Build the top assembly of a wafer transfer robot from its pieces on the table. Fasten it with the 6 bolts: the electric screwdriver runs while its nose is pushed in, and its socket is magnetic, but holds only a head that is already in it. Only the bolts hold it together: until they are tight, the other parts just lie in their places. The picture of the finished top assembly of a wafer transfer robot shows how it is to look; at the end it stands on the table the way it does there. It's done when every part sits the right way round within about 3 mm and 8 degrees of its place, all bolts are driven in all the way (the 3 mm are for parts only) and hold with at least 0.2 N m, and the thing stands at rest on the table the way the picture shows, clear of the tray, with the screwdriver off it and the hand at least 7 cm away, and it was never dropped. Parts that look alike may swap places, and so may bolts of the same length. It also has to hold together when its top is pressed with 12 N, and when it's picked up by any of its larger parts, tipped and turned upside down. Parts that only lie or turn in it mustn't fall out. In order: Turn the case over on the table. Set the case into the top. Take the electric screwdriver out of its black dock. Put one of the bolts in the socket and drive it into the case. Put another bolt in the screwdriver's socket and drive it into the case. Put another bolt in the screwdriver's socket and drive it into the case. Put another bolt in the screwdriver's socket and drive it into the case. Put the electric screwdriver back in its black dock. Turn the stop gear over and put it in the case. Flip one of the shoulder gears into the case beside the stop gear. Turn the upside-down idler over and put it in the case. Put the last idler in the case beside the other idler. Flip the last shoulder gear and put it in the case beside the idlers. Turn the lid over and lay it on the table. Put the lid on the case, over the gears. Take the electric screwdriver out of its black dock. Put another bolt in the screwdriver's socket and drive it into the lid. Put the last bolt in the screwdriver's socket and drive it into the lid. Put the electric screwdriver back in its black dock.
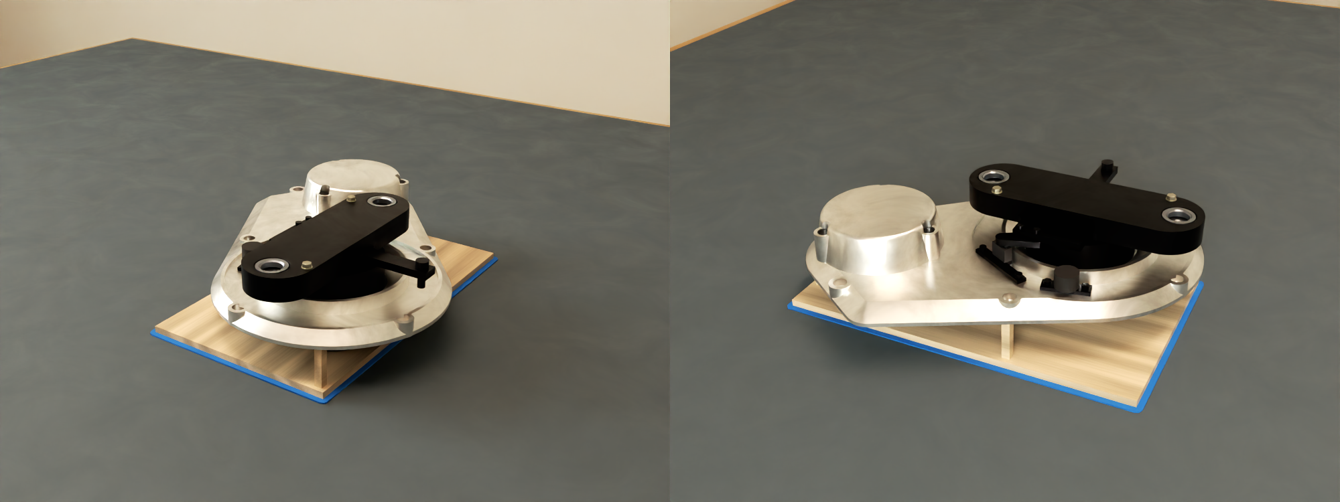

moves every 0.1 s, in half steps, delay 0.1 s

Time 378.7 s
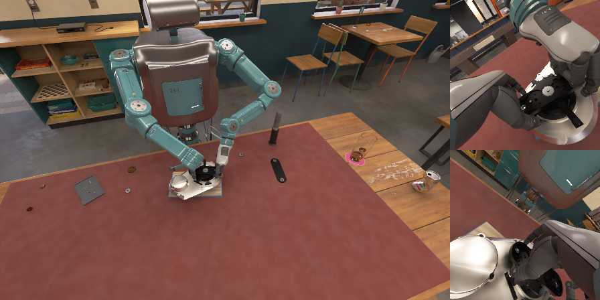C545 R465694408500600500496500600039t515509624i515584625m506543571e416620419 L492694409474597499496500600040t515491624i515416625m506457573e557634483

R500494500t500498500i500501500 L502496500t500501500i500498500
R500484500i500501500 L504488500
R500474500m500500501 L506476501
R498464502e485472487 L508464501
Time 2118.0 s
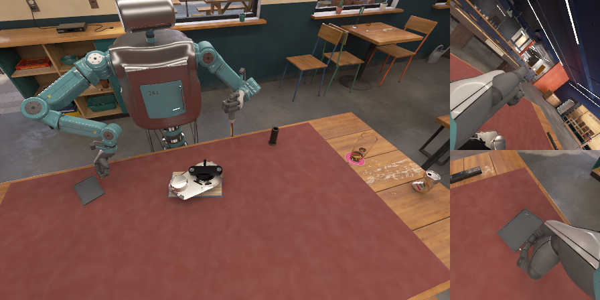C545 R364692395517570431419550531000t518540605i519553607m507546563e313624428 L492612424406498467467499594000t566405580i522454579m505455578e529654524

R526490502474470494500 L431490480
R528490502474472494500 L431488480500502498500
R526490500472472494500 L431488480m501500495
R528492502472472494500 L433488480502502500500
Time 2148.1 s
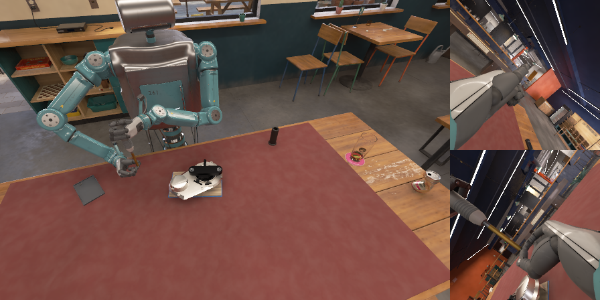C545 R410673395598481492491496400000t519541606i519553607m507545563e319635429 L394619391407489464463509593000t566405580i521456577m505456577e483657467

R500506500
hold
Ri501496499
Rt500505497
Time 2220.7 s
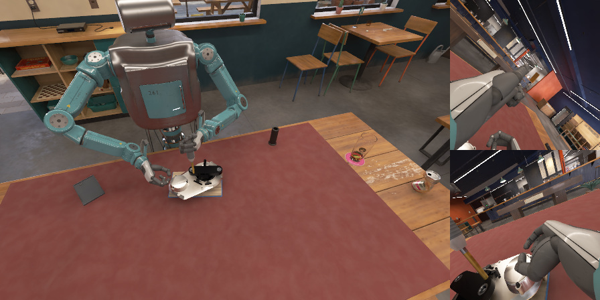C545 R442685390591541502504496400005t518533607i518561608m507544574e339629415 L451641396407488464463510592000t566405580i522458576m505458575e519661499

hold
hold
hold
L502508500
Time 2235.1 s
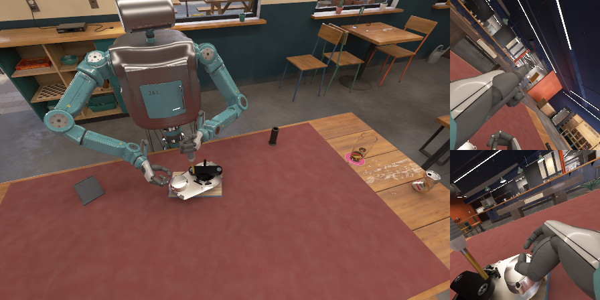C545 R442685390591541502504496400005t518533607i518561608m507544574e339629415 L451641397407488464463510592000t567406580i522459576m505458575e519661499

hold
hold
hold
hold
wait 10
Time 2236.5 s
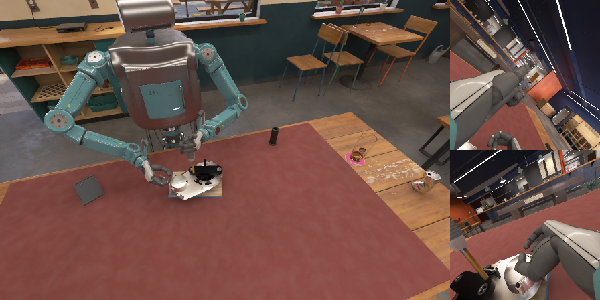C545 R442685390591541502504496400005t518533607i518561608m507544574e339629415 L451641397407488464463510592000t567406580i522459576m505458575e519661499

hold
hold
hold
hold
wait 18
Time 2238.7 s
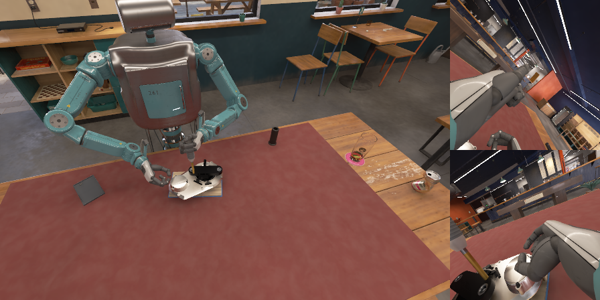C545 R442685390591541502504496400005t518533607i518561608m507544574e339629415 L451641397407488464463510592000t567406580i522459576m505458575e519661499

hold
hold
hold
hold
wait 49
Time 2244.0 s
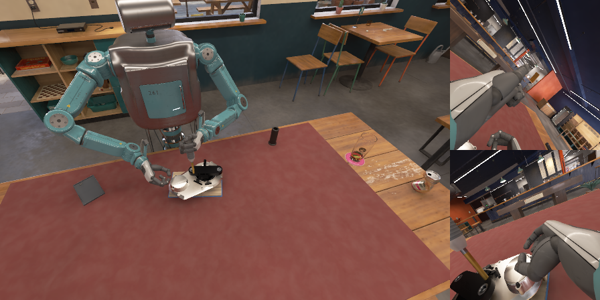C545 R442685390591541502504496400005t518533607i518561608m507544574e339629415 L451641397407488464463510592000t567406580i522459576m505458575e519660499

hold
hold
hold
hold
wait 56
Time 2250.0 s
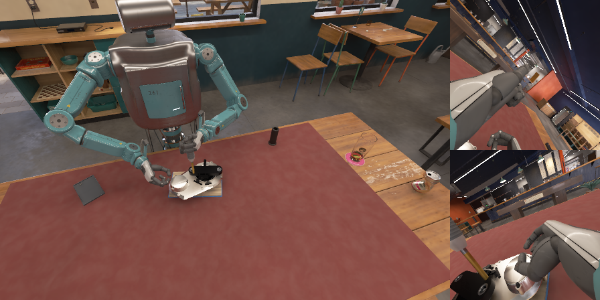C545 R442685390591541502504496400005t518533607i518561608m507544574e339629415 L451641397407488464463510592000t567406580i522459576m505458575e519660499

hold
hold
hold
hold
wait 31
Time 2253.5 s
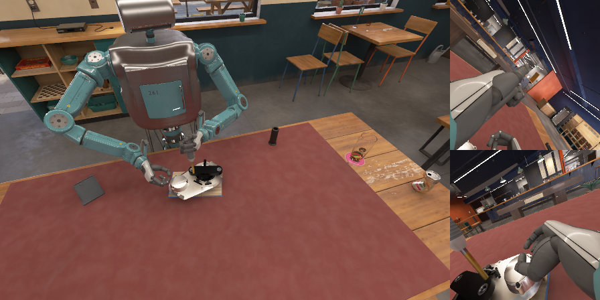C545 R442685390591541502504496400005t518533607i518561608m507544574e339629415 L451641397407488464463510592000t567406580i522459576m505458575e519660499

hold
hold
hold
hold
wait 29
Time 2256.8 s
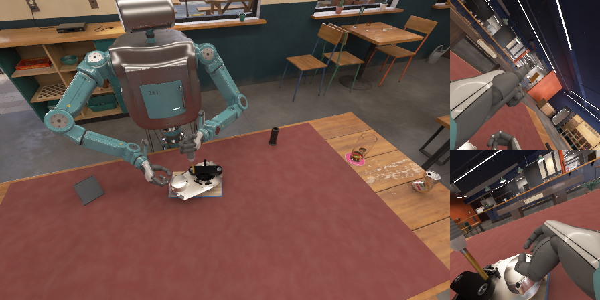C545 R442685390591541502504496400005t518533607i518561608m507544574e339629415 L451641397407488464463510592000t567406580i522459576m505458575e519660499

hold
hold
hold
hold
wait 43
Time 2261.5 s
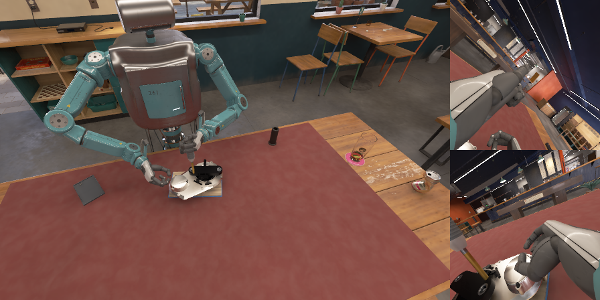C545 R442685390591541502504496400005t518533607i518561608m507544574e339629415 L451641397407488464463510592000t567406580i522459576m505458575e519660499

hold
hold
hold
hold
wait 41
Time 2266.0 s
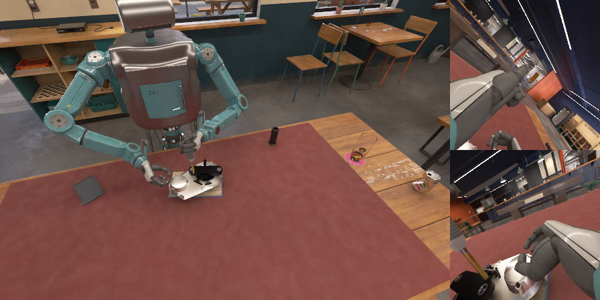C545 R442685390591541502504496400005t518533607i518561608m507544574e339629415 L451641397407488464463510592000t567406580i522459576m505458575e519660499

hold
hold
hold
hold
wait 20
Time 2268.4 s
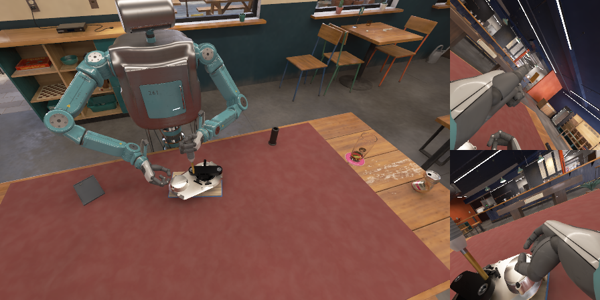C545 R442685390591541502504496400005t518533607i518561608m507544574e339629415 L451641397407488464463510592000t567406580i522459576m505458575e519660499

hold
hold
hold
hold
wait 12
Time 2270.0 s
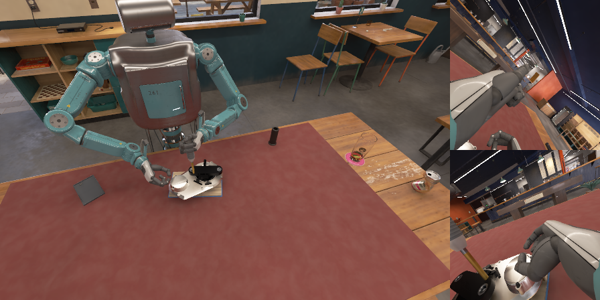C545 R442685390591541502504496400005t518533607i518561608m507544574e339629415 L451641397407488464463510592000t567406580i522459576m505458575e519660499

hold
hold
hold
hold
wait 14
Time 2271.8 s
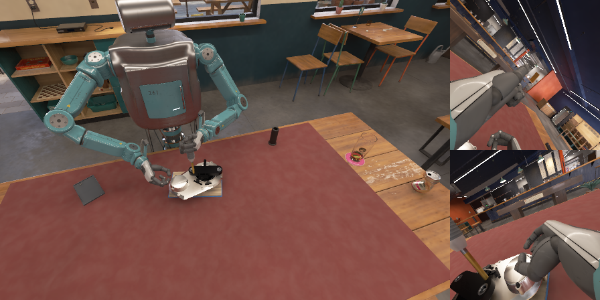C545 R442685390591541502504496400005t518533607i518561608m507544574e339629415 L451641397407488464463510592000t567406580i522459576m505458575e519660499

hold
hold
hold
hold
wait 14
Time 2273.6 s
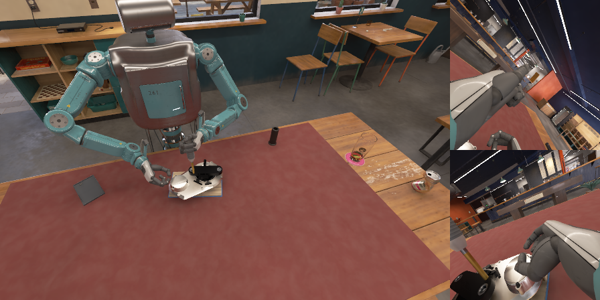C545 R442685390591541502504496400005t518533607i518561608m507544574e339629415 L451641397407488464463510592000t567406580i522459576m505458575e519660499

hold
hold
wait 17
R500500500502500500500
R504496500506504495500
